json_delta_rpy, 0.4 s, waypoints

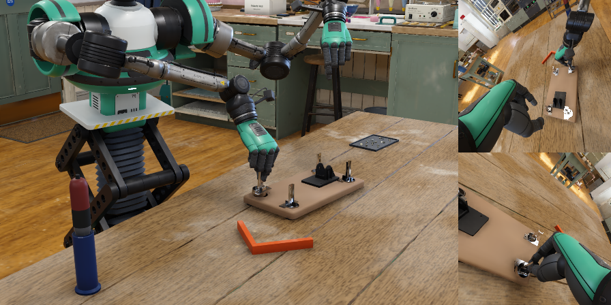R 519 90 75, -9 0 -100, 100 1 -9, 0, tips 15 40 124, 17 49 125, 7 45 65, -10 42 58, -21 41 53. L 472 364 286, 1 0 -100, -72 70 0, 15, tips 15 -26 124, 15 -69 125, 7 -43 74, -10 -41 66, -22 -39 59. Base. Camera 1575 -857 594, -74 59 -31, 63 78 -1

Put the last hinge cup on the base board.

{"right": {"position": {"x": -0.4, "y": -0.4, "z": -2.3}, "rotation": {"roll": 0.0, "pitch": -0.1, "yaw": 0.0}, "thumb": {"thumb_x": 0.5, "thumb_y": 6.8, "thumb_z": -2.2}, "index": {"index_x": 0.9, "index_y": -5.4, "index_z": -1.8}, "middle": {"middle_x": 0.0, "middle_y": 0.0, "middle_z": -0.1}, "ring": {"ring_x": -0.1, "ring_y": -0.1, "ring_z": 0.7}, "little": {"little_x": 0.1, "little_y": 0.0, "little_z": 0.0}}, "left": {"position": {"x": 0.0, "y": -0.3, "z": 0.2}, "thumb": {"thumb_x": 0.0, "thumb_y": -0.2, "thumb_z": 0.7}, "index": {"index_x": -0.1, "index_y": 0.1, "index_z": 0.0}, "middle": {"middle_x": -0.1, "middle_y": -0.6, "middle_z": -0.5}, "ring": {"ring_x": 0.0, "ring_y": 0.0, "ring_z": 0.1}, "little": {"little_x": 0.0, "little_y": 0.0, "little_z": 0.1}}, "base": {"forward": -0.1, "left": 0.2, "turn_left": 0.0}}
